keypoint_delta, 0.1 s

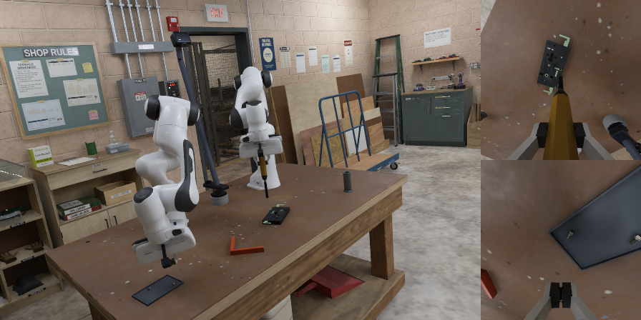R -319 573 1117, 13 97 19, -97 16 -17, 3. L 56 367 1584, 2 100 1, -100 1 7, 28. Camera 643, -3 21 98, 99 13 0

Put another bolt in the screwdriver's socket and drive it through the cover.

R527492520525486529516491535 L483477455524500497468501500
